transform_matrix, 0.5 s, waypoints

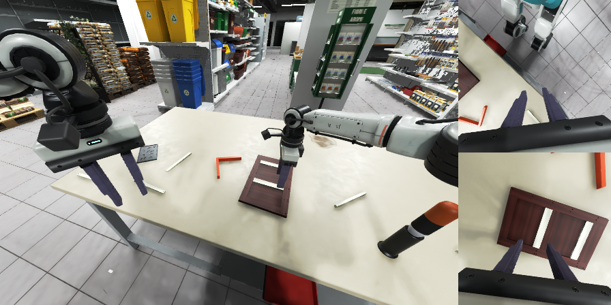R 584 -180 76, -1 0 -100, 98 -19 -1, 61. L 365 236 241, -1 -1 -100, -61 79 0, 40. Base. Head 2 38. Camera 157 4 526, 79 3 -61, 4 -100 0
right matrix: 0.189 0.982 -0.012 0.584 0.982 -0.189 -0.005 -0.180 -0.007 -0.011 -1.000 0.076; gripper: 0.061
left matrix: -0.794 -0.608 -0.008 0.365 -0.608 0.794 -0.006 0.236 0.010 0.000 -1.000 0.241; gripper: 0.040
base: 0.000 0.000 0.000
head: 0.043 0.655

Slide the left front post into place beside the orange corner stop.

right matrix: 0.347 0.938 0.002 0.622 0.938 -0.347 -0.001 -0.153 0.000 0.002 -1.000 0.041
left matrix: -0.571 -0.821 0.002 0.408 -0.821 0.571 -0.003 0.286 0.002 -0.003 -1.000 0.145
